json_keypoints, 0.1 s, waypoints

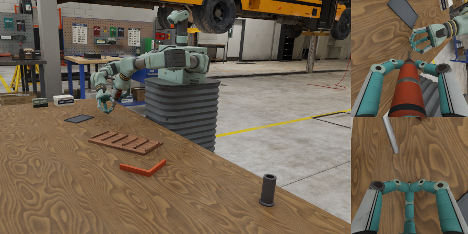R 445 -121 42, 0 65 -76, 74 -51 -44, 0, tips 0 -8 131, 7 4 131, -6 4 131. L 440 4 171, 0 -65 -76, 10 -75 65, 25, tips 0 21 145, 18 -10 145, -17 -10 145. Base. Camera 1074 1505 502, -54 -80 -27, -83 55 4
{"right": {"points": [445.4, -198.4, 133.2, 437.7, -115.5, 46.2, 452.4, -125.8, 37.4], "thumb": [0.0, -8.2, 131.4], "index": [6.9, 4.1, 131.5], "middle": [-6.4, 3.7, 131.0]}, "left": {"points": [440.5, 82.9, 262.2, 442.2, -12.3, 185.8, 437.9, 21.3, 156.8], "thumb": [0.0, 20.6, 145.0], "index": [17.6, -9.9, 144.6], "middle": [-17.4, -10.1, 144.8]}, "base": [0.0, 0.0, 0.000]}

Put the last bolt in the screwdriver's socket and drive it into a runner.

{"right": {"points": [438.3, -198.7, 131.2, 429.6, -114.8, 45.3, 446.6, -122.7, 38.2], "thumb": [0.0, -6.8, 130.8], "index": [4.5, 3.0, 129.6], "middle": [-3.8, 2.4, 129.5]}, "left": {"points": [431.9, 63.2, 250.4, 432.4, -27.0, 169.8, 429.7, -4.5, 150.2], "thumb": [2.0, -3.4, 132.0], "index": [-21.4, 10.1, 110.6], "middle": [15.7, 6.0, 119.8]}, "base": [-0.1, -0.8, 0.000]}
